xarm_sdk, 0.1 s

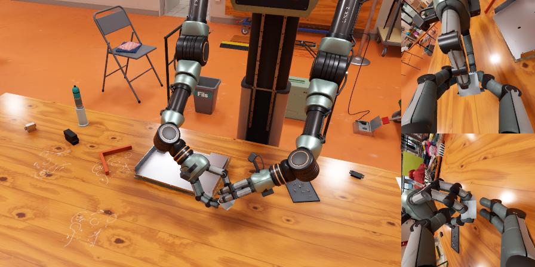R 559 -16 149, 22 81 -54, 28 -59 -76, 42, tips 0 -30 146, 12 29 146, -12 29 147. L 554 -6 152, 24 -82 -52, -81 13 -58, 26, tips 0 23 146, 12 -17 145, -12 -24 147. Base. Camera 1211 126 827, -78 -25 -57, -32 95 2
right.set_servo_cartesian([559.1, -15.6, 149.2, -125.7, -21.0, -0.7])
right.set_gripper_position(286)
right.move_thumb(0.0, -30.3, 145.8)
right.move_index(11.5, 29.0, 146.5)
right.move_middle(-11.5, 29.2, 146.6)
left.set_servo_cartesian([554.5, -6.3, 152.1, -131.8, -39.0, -134.2])
left.set_gripper_position(175)
left.move_thumb(0.0, 22.8, 145.5)
left.move_index(11.5, -16.6, 144.8)
left.move_middle(-11.5, -23.9, 146.8)
base.move(0.0, 0.0, 0.0)

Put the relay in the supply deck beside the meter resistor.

right.set_servo_cartesian([559.5, -15.1, 148.7, -125.8, -21.0, -0.8])
right.move_thumb(0.0, -30.4, 146.0)
right.move_index(11.5, 28.8, 146.6)
right.move_middle(-11.5, 29.6, 146.7)
left.set_servo_cartesian([554.4, -6.7, 152.2, -131.9, -39.0, -134.2])
left.set_gripper_position(71)
left.move_thumb(0.0, 16.1, 143.9)
left.move_index(11.5, -17.2, 144.9)
left.move_middle(-11.5, -12.8, 143.8)
